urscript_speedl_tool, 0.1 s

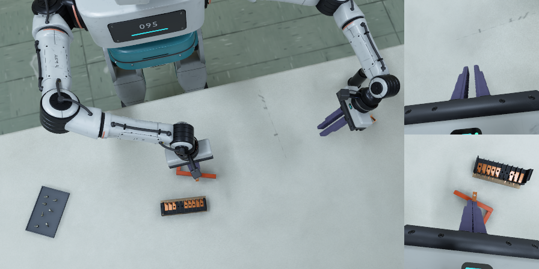R -11 1207 236, 13 98 -14, -97 10 -21, 0. L 404 1202 370, -38 90 -20, -20 13 97, 14. Base. Camera 1278, 1 96 28, 100 -1 0

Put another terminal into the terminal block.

speedl(in_tool([0.108, 0.155, 0.054, -0.29, 0.74, 0.17]), a=5) # right
rq_move(255) # right
speedl(in_tool([-0.208, -0.014, -0.047, -0.06, -0.53, -0.55]), a=5) # left
rq_move(227) # left
set_base([0.000, 0.000, 0.00])
